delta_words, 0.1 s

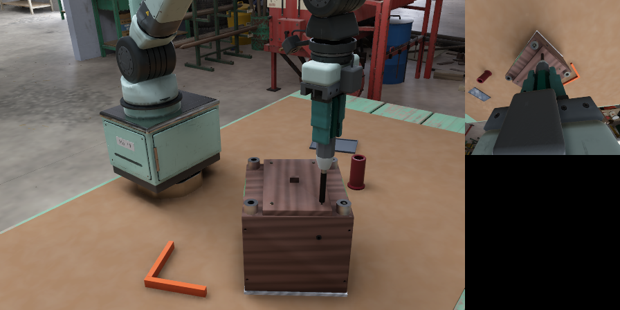R 145 292 656, 0 100 0, -67 0 -74, 29. Camera 634, -2 45 89, 100 4 0

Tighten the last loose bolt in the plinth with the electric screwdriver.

R left 1 down 5 tipaway 0 close 29
